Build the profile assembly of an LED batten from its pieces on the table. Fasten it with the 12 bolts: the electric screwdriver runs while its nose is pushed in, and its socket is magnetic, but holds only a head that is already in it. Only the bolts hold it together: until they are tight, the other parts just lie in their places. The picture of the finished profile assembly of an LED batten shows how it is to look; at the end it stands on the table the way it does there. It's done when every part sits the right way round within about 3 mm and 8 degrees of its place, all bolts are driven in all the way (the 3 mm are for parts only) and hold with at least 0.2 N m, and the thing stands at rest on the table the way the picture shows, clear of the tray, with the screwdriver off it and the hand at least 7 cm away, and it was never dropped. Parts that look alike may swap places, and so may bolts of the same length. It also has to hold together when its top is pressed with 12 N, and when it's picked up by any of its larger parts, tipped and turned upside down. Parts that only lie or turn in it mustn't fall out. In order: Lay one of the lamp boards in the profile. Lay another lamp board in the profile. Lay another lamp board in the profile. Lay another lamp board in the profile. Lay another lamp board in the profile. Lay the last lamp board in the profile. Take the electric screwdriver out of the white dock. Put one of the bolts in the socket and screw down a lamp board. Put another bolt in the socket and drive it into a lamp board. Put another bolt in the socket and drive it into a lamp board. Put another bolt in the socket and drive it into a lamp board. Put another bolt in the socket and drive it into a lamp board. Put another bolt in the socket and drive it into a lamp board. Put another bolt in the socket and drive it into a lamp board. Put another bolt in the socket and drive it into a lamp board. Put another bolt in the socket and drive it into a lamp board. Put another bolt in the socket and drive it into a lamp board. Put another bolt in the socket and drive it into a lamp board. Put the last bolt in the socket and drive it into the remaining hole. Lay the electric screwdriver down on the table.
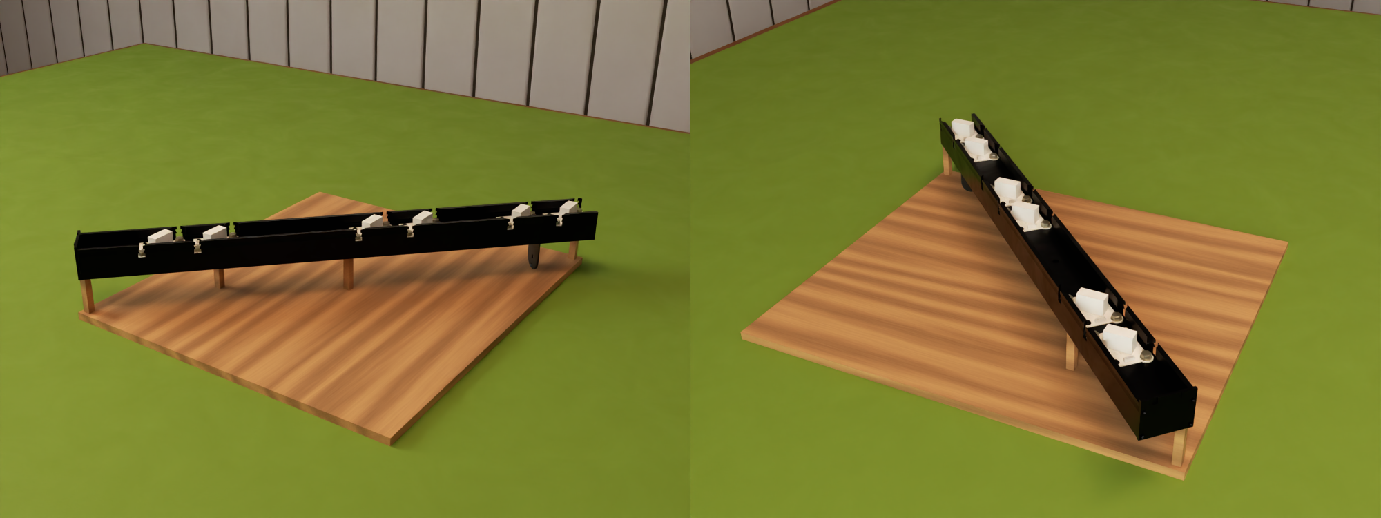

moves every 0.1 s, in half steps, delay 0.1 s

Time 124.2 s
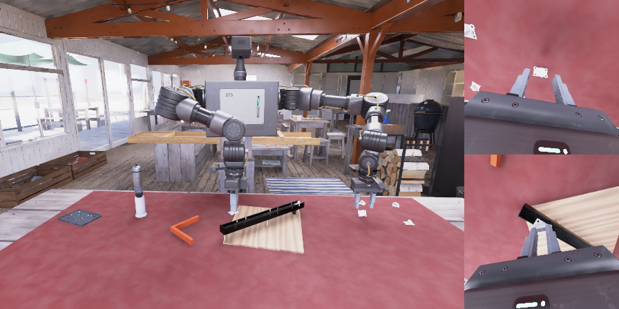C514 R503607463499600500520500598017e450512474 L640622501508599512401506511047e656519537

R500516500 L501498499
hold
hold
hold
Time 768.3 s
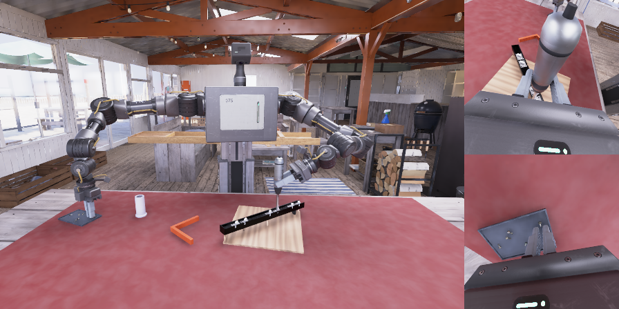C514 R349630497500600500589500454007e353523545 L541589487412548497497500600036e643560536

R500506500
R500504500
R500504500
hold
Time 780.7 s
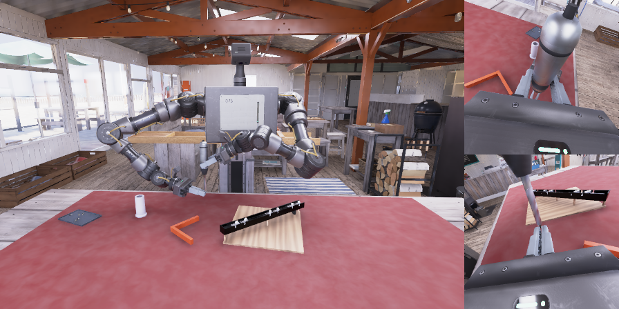C514 R468612517595523477477500403003e361547536 L465579517412548498498500600036e580575509

R501494501
R501492501500500500509
hold
R500494500
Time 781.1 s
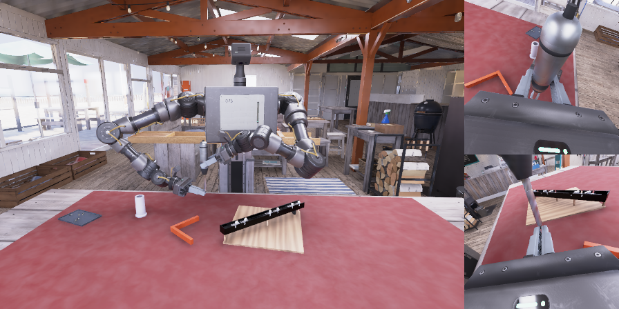C514 R468611517594523477477500403003e361546536 L465579517412548498498500600036e580575509

R500494500
hold
R503492500499500499500
hold
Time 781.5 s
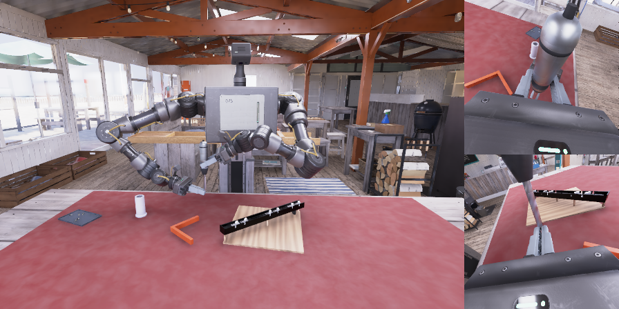C514 R468611517594524477477500403003e360546536 L465579517412548498498500600036e580575509

R500498500500500500500 L501498501
R500500500
L500500500
R500500500499500499500
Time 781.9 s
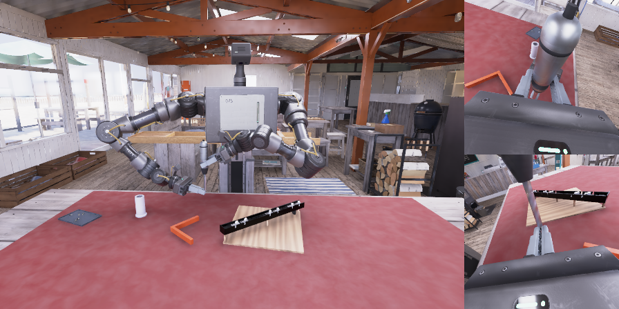C514 R468610517594524477477500403003e360546536 L465578517412548498498500600036e580575509

hold
hold
hold
R501498501499500496500
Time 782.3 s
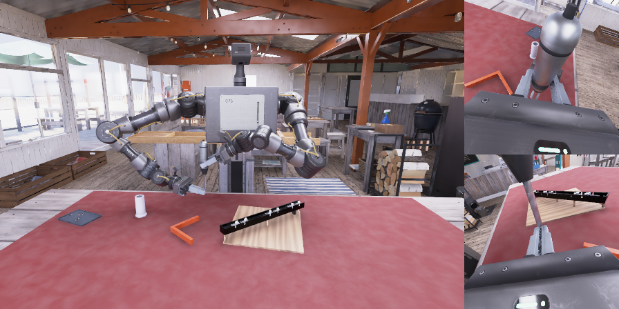C514 R468611517595523477477500403003e360546536 L465579517412548498498500600036e580575509

R503494500497500484500
R504492499494500473500
R504488499492500467500
R503486500493500469500
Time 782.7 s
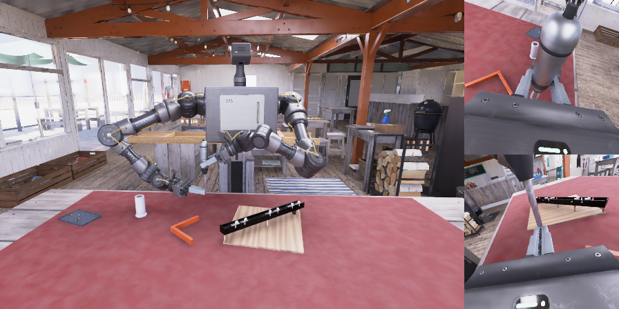C514 R469610517597509477477500403003e363551536 L465578517412548498498500600036e580574509

R503486500495500480500
R501490501
hold
R501496501500500497500
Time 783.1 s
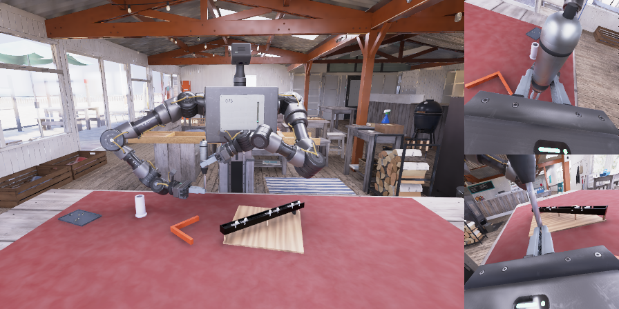C514 R469608517597501476476500403003e364554536 L465578517412547498498500600036e580575509

R501502501
R501508501
hold
hold
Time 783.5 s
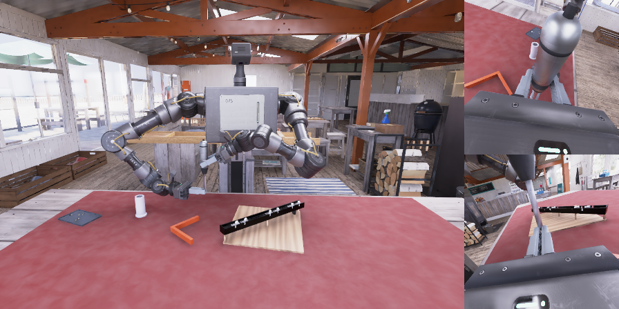C514 R469610517597499476476500403003e365556536 L465578517412548498498500600036e580575509

hold
hold
hold
R500496500
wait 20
R500498500500500500515
R500498500500500500509 L501500501
L501498501
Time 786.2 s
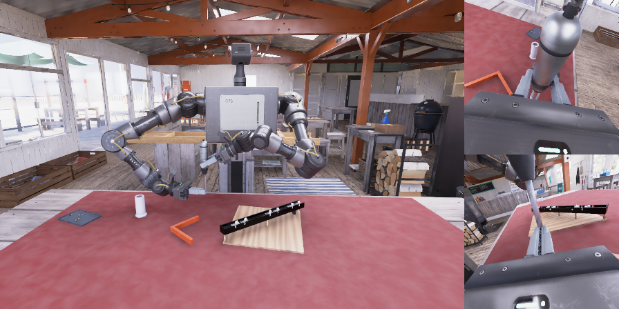C514 R469610517597500476476500403003e364555536 L465578517412547498498500600036e580575509

R494500503 L500490500
R486502505 L500480500
R471502507 L499474501
R461500511 L500474503
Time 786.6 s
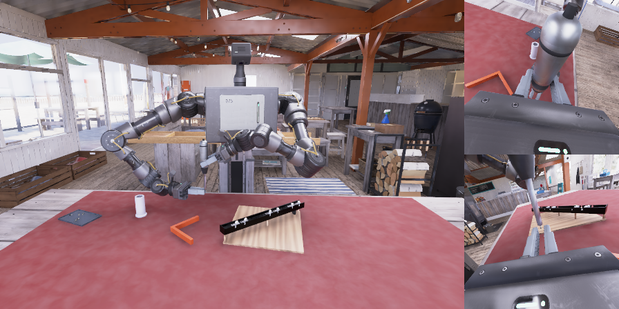C514 R467610517597500476476500403011e363554537 L465577517412548498498500600036e580572507

R466500510 L500480500
R483500505 L501490501
hold
hold
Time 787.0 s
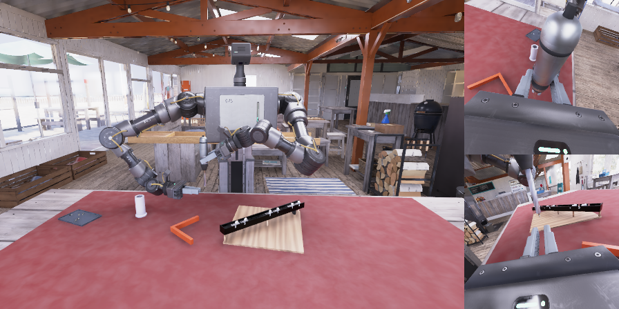C514 R462610519597500476476500403011e362552539 L465574517412548498498500600036e579570506

hold
hold
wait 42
R499500501
R490500501 L512498495
